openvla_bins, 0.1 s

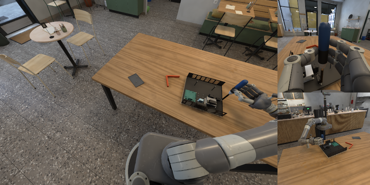R 681 -22 730, -68 -63 37, 73 -56 39, 26, tips 0 -27 175, 30 23 178, 0 23 178, -30 22 178. Base. Head 12 56. Camera 782, 0 -56 -83

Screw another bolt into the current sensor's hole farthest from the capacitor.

126 129 129 128 128 128 19 128 128 128 128 128 128 128 128 128 128 128 128 128 128 128 128 128
